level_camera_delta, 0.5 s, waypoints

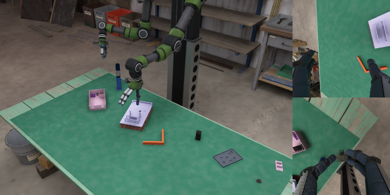R -368 1003 2169, 0 100 0, 6 0 100, 25, tips 0 -22 145, 12 20 146, -12 21 146. L -109 953 1395, -32 88 -35, 60 47 65, 126, tips 0 75 145, 12 -74 147, -12 -74 147. Base. Camera 1231, -1 55 84, 100 1 0

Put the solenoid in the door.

R500665499500500500485t500516494i500486495m500487495 L501666500500500500500 B500500500
